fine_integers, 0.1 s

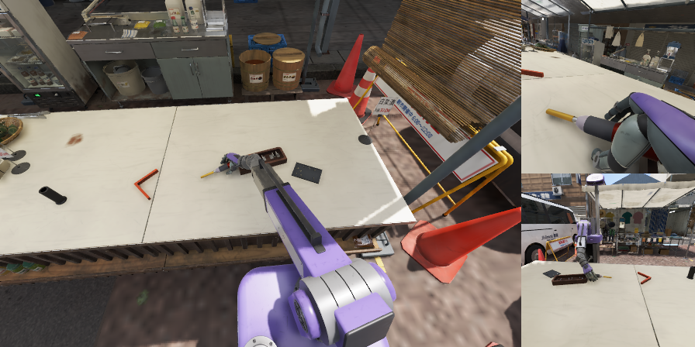R 715 295 784, 0 52 -86, 90 37 22, 54, tips 15 13 122, 22 82 123, 4 82 123, -13 82 120, -28 83 106. Base. Head -5 54. Camera 29 165 1653, 58 -5 -81, -9 -100 0
71496,29539,78437,-14840,-23487,-6556,5355,1485,1320,12191,2151,8188,12297,429,8162,12267,-1262,8245,11961,-2756,8346,10597,0,0,0,-877,9425

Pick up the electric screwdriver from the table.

71355,29542,78614,-14839,-23490,-6555,5384,1492,1351,12191,2147,8142,12296,434,8172,12263,-1259,8200,11961,-2757,8339,10626,0,-8,0,-882,9417
